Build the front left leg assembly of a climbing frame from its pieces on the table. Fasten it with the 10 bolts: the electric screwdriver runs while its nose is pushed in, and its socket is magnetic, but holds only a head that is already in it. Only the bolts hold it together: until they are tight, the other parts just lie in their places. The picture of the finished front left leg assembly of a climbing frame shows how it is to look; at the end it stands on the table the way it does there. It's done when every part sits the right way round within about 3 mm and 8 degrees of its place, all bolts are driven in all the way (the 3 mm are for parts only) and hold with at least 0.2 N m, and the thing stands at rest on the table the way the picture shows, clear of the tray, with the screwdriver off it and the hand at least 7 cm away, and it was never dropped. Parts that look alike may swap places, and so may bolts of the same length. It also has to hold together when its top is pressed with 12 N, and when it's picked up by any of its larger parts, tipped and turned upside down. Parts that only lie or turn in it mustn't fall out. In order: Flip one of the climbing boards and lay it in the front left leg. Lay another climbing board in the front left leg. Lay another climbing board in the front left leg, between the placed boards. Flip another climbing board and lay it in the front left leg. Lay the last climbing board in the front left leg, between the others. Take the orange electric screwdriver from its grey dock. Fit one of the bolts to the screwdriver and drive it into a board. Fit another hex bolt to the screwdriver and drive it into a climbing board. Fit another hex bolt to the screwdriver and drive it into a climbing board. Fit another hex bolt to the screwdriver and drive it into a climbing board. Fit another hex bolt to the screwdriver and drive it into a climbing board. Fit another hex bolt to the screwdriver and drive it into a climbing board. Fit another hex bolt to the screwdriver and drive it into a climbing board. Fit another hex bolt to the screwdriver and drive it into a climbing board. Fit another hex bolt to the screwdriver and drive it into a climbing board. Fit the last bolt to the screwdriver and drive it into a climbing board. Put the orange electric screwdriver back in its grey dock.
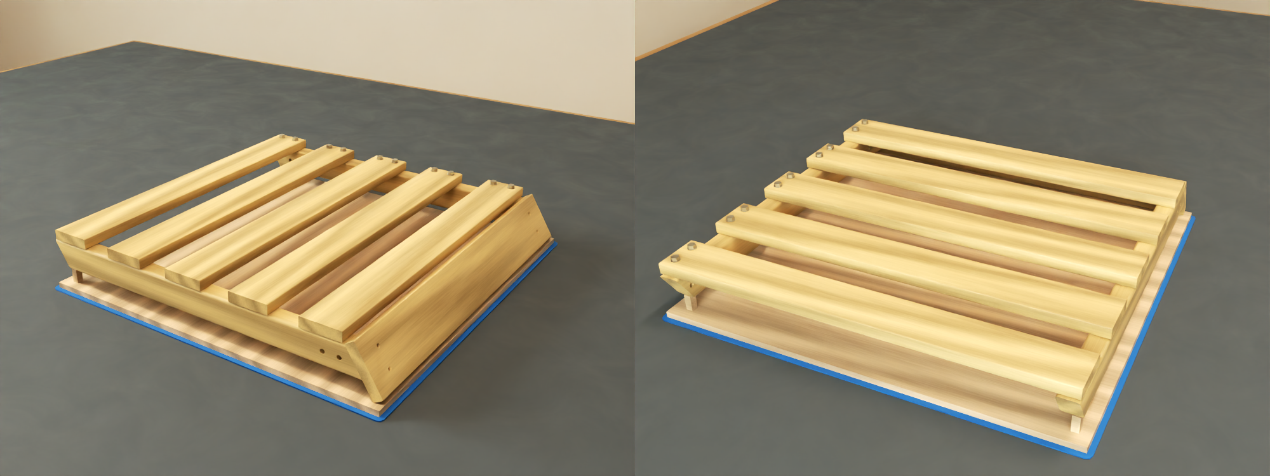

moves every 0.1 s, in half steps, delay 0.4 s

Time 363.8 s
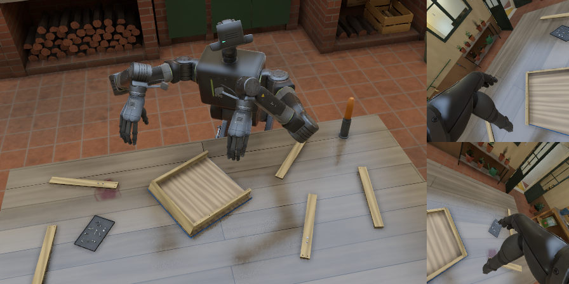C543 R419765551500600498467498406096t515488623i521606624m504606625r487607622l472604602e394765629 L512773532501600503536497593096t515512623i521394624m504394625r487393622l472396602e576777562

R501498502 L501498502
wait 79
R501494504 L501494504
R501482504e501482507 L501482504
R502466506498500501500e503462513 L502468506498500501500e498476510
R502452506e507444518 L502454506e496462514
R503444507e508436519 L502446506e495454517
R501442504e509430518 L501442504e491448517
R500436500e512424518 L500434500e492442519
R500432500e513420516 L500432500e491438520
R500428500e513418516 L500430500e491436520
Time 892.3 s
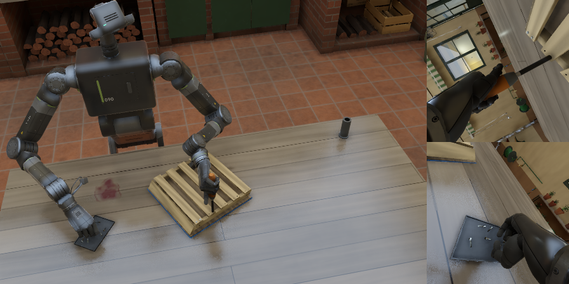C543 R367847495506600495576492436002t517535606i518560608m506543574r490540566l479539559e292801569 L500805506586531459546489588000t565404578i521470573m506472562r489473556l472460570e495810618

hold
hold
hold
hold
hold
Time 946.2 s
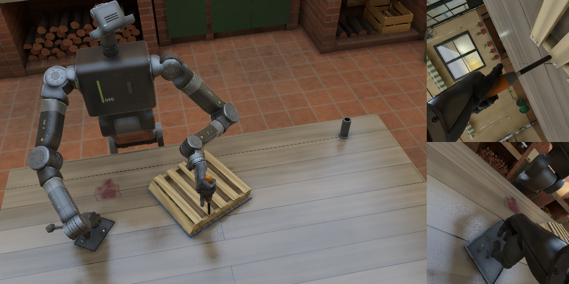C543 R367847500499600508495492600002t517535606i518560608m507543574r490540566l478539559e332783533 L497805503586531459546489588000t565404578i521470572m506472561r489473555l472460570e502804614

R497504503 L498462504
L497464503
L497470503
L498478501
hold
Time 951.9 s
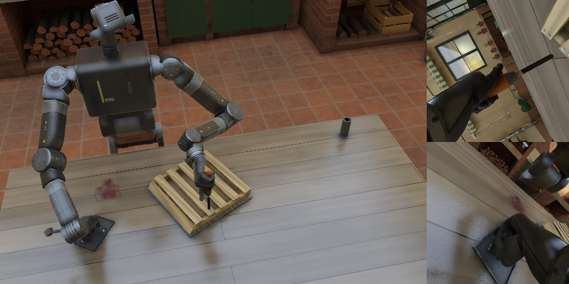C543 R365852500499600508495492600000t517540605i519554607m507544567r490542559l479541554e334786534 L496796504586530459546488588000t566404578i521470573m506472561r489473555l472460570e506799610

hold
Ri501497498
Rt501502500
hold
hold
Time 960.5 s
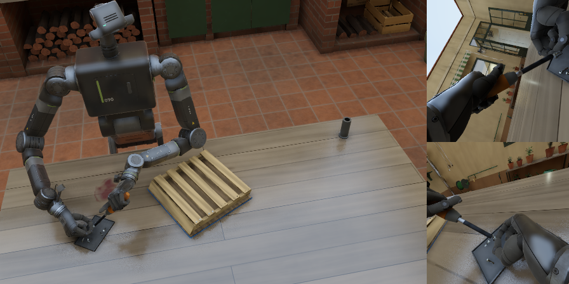C543 R366848499581557512515499401000t518541606i519553608m507545563r490543556l478541551e292809587 L405821494526556421562553558000t566404578i521470573m506472561r489473555l472460570e466819599

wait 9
Rt500505497
hold
L498500501
L496502501
L497502503
L500500503
L504500502
L504500499
L503498497
L500496497
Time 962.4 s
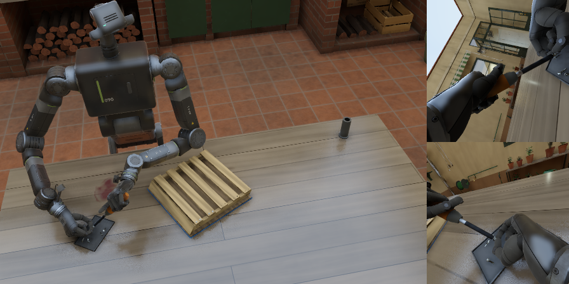C543 R366848499581557512515499401000t518541606i519553608m507545563r490543556l478541551e292809587 L404822494526556421562553558000t566404578i521470573m506472561r489473555l472460570e465819599

L499494498
L498496501
L498496504
L499498506
L503500503
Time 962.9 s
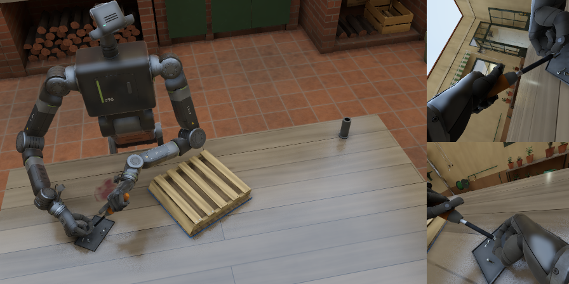C543 R366848499581557512515499401000t518541606i519553608m507545563r490543556l478541551e292809587 L404822494526556421562553558000t566404578i521470573m506472561r489473555l472460570e465819599

L506502501
hold
L503498497
L500496497
L499494498
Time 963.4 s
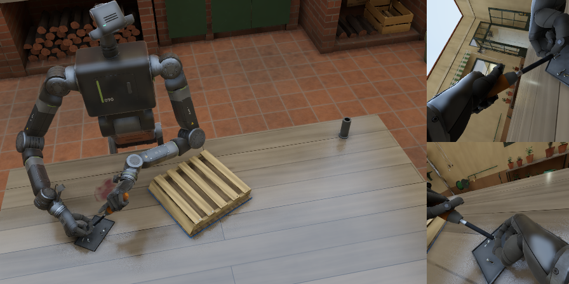C543 R366848499581557512515499401000t518541606i519553608m507545563r490543556l478541551e292809587 L403822494526556421562553558000t566404578i521470573m506472561r489473555l472460570e465819599

hold
L500496503
L501498504
Ri501494496
hold
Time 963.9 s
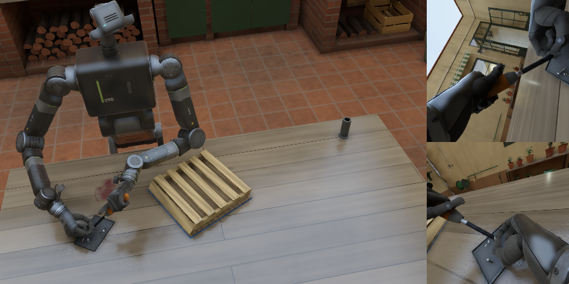C543 R366848499581557512515499401000t518541606i519553608m507545563r490543556l478541551e292809587 L404822493526556421562553558000t566404578i521470573m506472561r489473555l472460570e465819598

L503498500
hold
hold
hold
hold
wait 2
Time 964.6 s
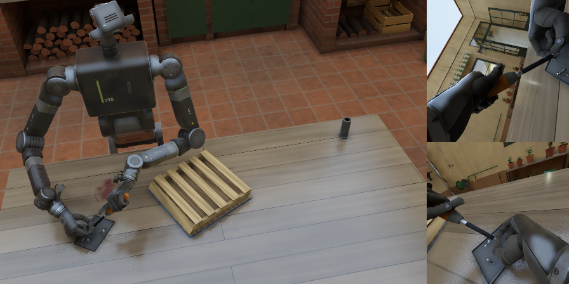C543 R366848499581557512515499401000t518541606i519553608m507545563r490543556l478541551e292809587 L404822494526556421562553558000t566404578i521470573m506472561r489473555l472460570e465819599

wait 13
L500498500
L499498498496506501500
L496496498489512499500
L496496498483516498500
L495494497483518498500
L495494497483520498500
L495492497483518498500
L497498500492508499500
L501502502507494502500
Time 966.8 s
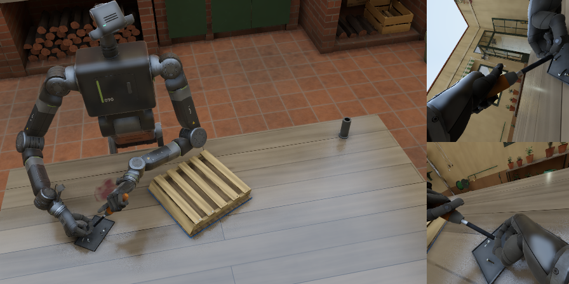C543 R366848499581557512515499401000t518541606i519553608m507545563r490543556l478541551e292809587 L402822493520548415567557547000t566404578i521470573m506472561r489473555l472460570e466819600

L505506503518482503500
L507506505524478504500
L506506508524478504500
L506506508524478504500
L505504509521478504500
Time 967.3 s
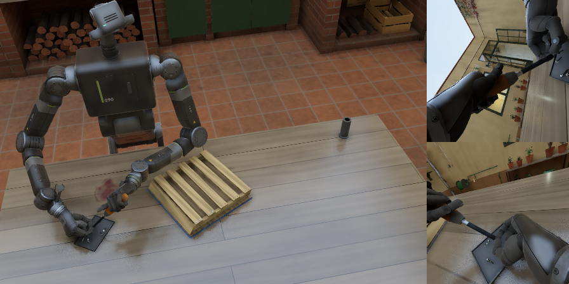C543 R366848499581557512515499401000t517541606i519553608m507545563r490543556l478541551e292809587 L401821492515544411570558541000t566404578i521470573m506472561r489473555l472460570e467820601

L503504507521478504500
L505504509524476504500
L505504509524476504500
L503502507518482503500
hold
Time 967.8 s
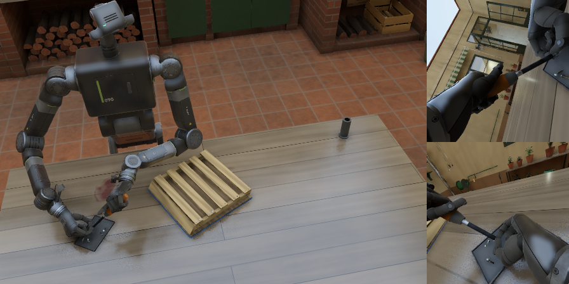C543 R366848499581557512515499401000t517541606i519553608m507545563r490543556l478541551e292809587 L403824494530560426558550564000t566404578i521470573m506472561r489473555l472460570e461820599

hold
hold
R503496500
hold
hold
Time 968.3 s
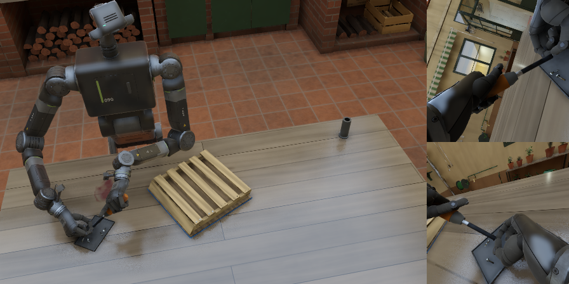C543 R366848499581557512515499401000t517541606i519553608m507545563r490543556l478541551e292809587 L404825496537571440547542578000t566404578i521470573m506472561r489473555l472460570e453821598

Ri501495496
hold
hold
hold
hold
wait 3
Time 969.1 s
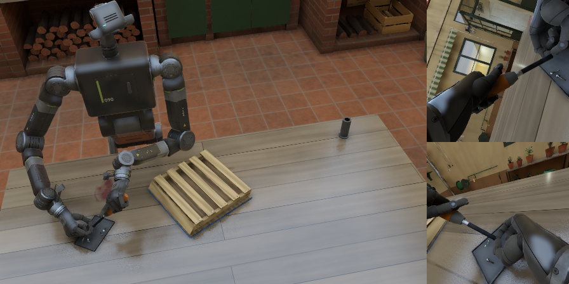C543 R366848499581557512515499401000t517541606i519553607m507545563r490543556l478541551e292809587 L404825496537571440547542578000t566404578i521470573m506472561r489473555l472460570e453821598

hold
hold
Rt502505497
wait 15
L503498500
hold
hold
R503498500t501503499i501497499 L503496500
Rt499500500i500499500 L504494502
Rt500499500i500501500 L510488502
Rt500498500i500502500 L519480505500500497500
Rt500497500i499503500 L536464510502500496500
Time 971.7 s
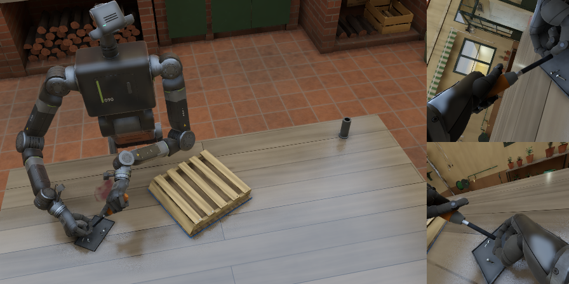C543 R366847499581557512515499401000t517541606i519553607m507545563r490543556l478541551e292809587 L405825496537571440547542578000t566404578i521470573m506472561r489473555l472460570e453821598

Rt500497500i499504500 L552448514502498490500
Rt500497500i499504500m500499505r500498504l500499504 L569434516503496485500
Rt500497500m500500506r500499503l500499503 L581428517507496479500
Ri500502500m499500506r500498507l501498505 L589426516508494475500e554478475
R500498500501502504500m499500506r500499504l501500503 L595430516507494474500
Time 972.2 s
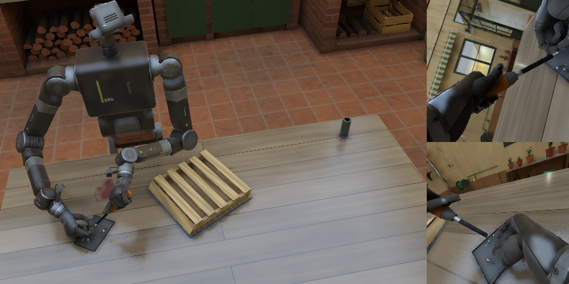C543 R366847499581557512515499401000t517538606i519555608m507545563r490543556l478541551e292809587 L410820498539570440548540578000t566404578i521470573m506472561r489473555l472460570e456821598

R500498497504506515500m500499504r500500504l500500503 L602442513507494474500
R499496496508510529500m500499503r500500502l500500503 L610456512508494475500
R499494496510516541500m500500502r500500502l500500502e499496486 L609470508508494475500
R495494494509522549500r500499502l501499502 L605476503507494477500
R495494491507528553500r500499502 L601480501505496478500
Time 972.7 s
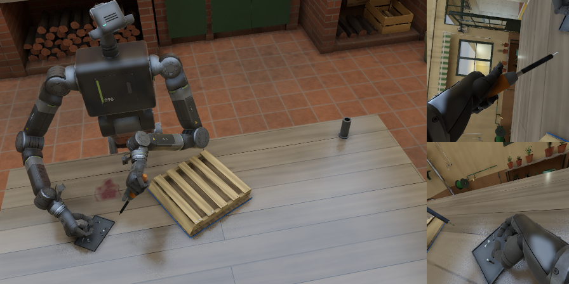C543 R366848499580559511514500401002t517535606i518560608m506544572r490541563l479540556e292809587 L432803502555563445552526581000t566404578i521470573m506472561r489473555l472460570e469816594

R493494488506534559500 L609480502505494478500e578460517
R494496489508540561500 L615480503507494477500
R494496489507546556500 L619480507508494475500
R494498489504552550500 L617484514508496475500
R494502489504558543500 L612488525507496477500
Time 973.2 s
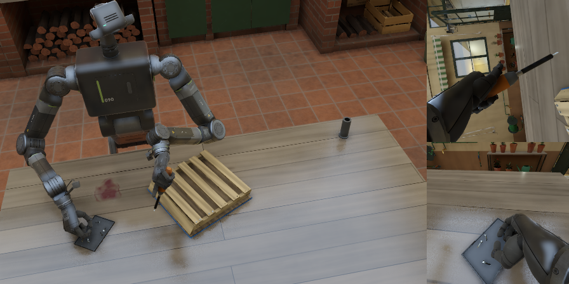C543 R364847497553584505494509401002t517534606i518560608m506543574r490540566l479539559e294809583 L459795503570552451552510585000t566404578i521470572m506472561r489473555l472460570e487809596

R494504489503562539500 L612490534505494478500
R495506491499560534500 L608498539503496482500
R494506492497556531500 L602508538504496486500
R496506495496540524500 L582520535504498492500
R497504497497526515500 L557528526502498496500
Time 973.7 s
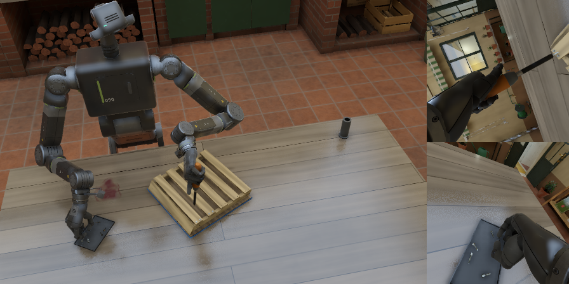C543 R361846495513599495448502415002t517534606i518560608m506543574r490540566l479539559e313816575 L489791506582538457549494587000t566404578i521470572m506472561r489473555l472460570e507797605

L531528516500500497500e513476533
L511522507
R497500500500500500500
L497502500
L497498500
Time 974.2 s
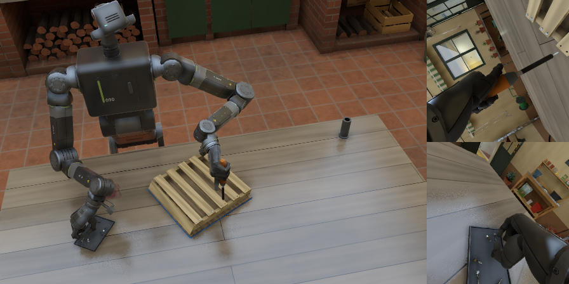C543 R360846494490599492421487440002t517534606i518560608m506543574r490540566l479539559e331817568 L511796515586531459546487588000t566404578i521470572m506472561r489473555l472460570e519783624

hold
hold
R498500501
hold
hold
hold
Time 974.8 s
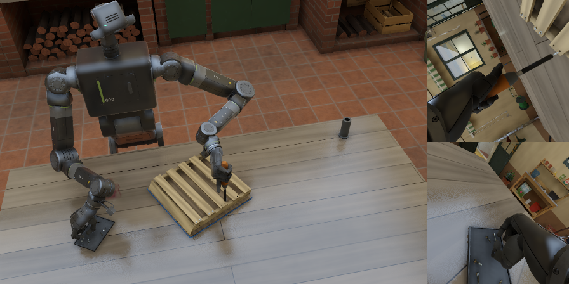C543 R360847494489599492421486440002t517534606i518560608m506543574r490540566l479539559e331817568 L512798515586530459546487588000t566404578i521470572m506472561r489473555l472460570e520783625

hold
hold
hold
hold
hold
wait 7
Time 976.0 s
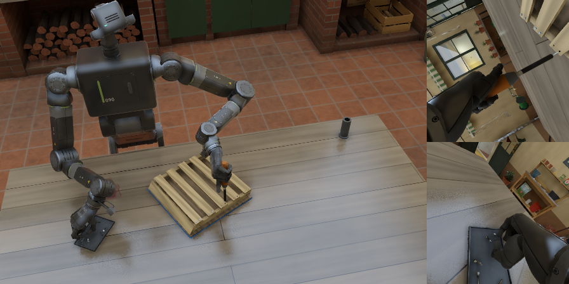C543 R360847494489599492421486440002t517534606i518560608m506543574r490540566l479539559e331817568 L512798515586530459546487588000t566404578i521470572m506472561r489473555l472460570e519783625

hold
hold
hold
hold
hold
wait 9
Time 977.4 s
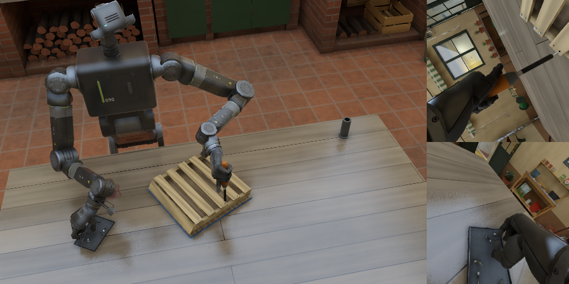C543 R360847494489599492421486440002t517534606i518560608m506543574r490540566l479539559e331817568 L512798515586530459546487588000t566404578i521470572m506472561r489473555l472460570e519783625

hold
hold
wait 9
L496498501
L496500501
L496502501
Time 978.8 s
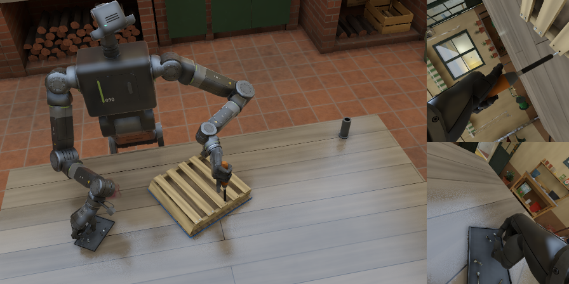C543 R360847494489599492421486440002t517534606i518560608m506543574r490540566l479539559e331817568 L512798515586530459546487588000t566404578i521470572m506472561r489473555l472460570e519783625

L498502501
L498504501
L498504501
L496502501
L497502500
hold
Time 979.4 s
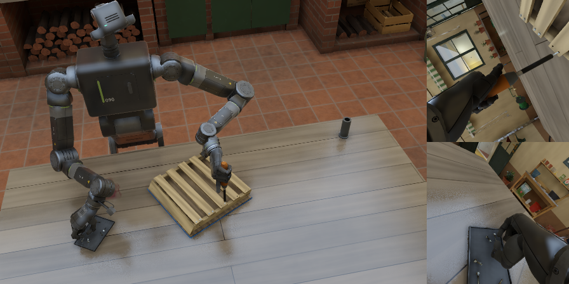C543 R360847494489599492421486440002t517534606i518560608m506543574r490540566l479539559e331817568 L512799515586530459546487588000t566404578i521470572m506472561r489473555l472460570e519783626

hold
hold
hold
hold
hold
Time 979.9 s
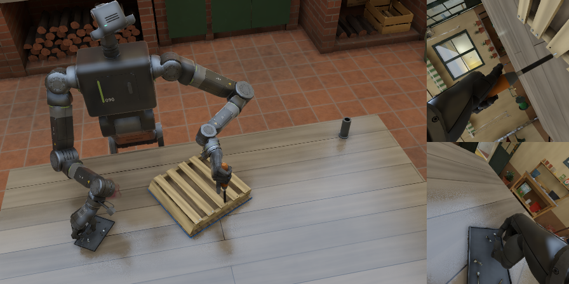C543 R360847494489599492421486440002t517534606i518560608m506543574r490540566l479539559e331817568 L512801515586530459546487588000t566404578i521470572m506472561r489473555l472460570e519784626

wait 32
L498500501
L498502501
L498504501
L497504500
L499502496
L499500493
L497500500
L495498507
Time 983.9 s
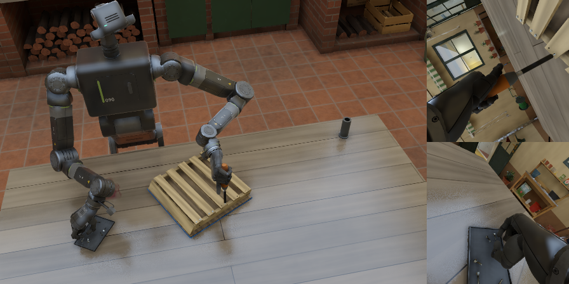C543 R360847494489599492421486440002t517534606i518560608m506543574r490540566l479539559e331817568 L512802515586530459546487588000t566404578i521470572m506472561r489473555l472460570e519784626

L493498511
L493498511
L498498504
L503498497
L507498492
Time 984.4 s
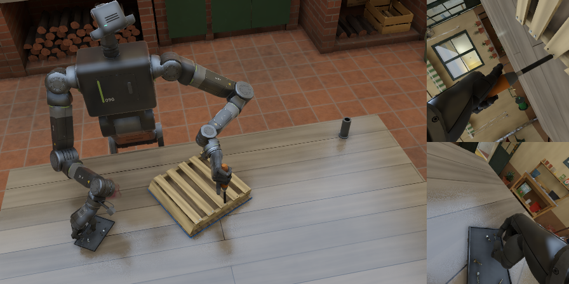C543 R360847494489599492421486440002t517534606i518560608m506543574r490540566l479539559e331817568 L512802515586531459546487588000t566404578i521470572m506472561r489473555l472460570e519784626

L507498492
L499496496i501501495
L491496502
L485496504
L487496503
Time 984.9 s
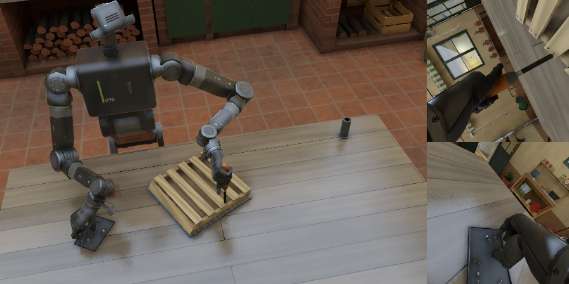C543 R360847494489599492421486440002t517534606i518560608m506543574r490540566l479539559e331817568 L512802515586531459546487588000t566404578i521470572m506472561r489473555l472460570e519784626

L494498502
L503498503
L508498504
L510498502
L503498497
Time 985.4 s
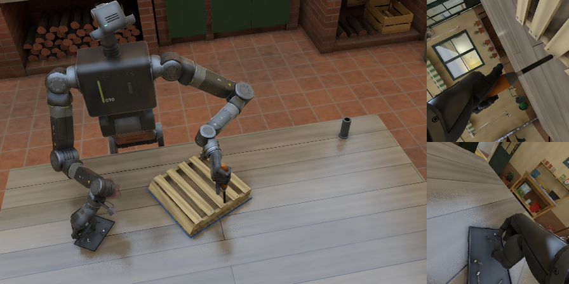C543 R360847494489599492421486440002t517534606i518560608m506543574r490540566l479539559e332817568 L511802515586530459546487588000t566404578i522470572m506472561r489473554l472460570e518785626

L495498497
L489498493
L488498494
L492498499
L498498507
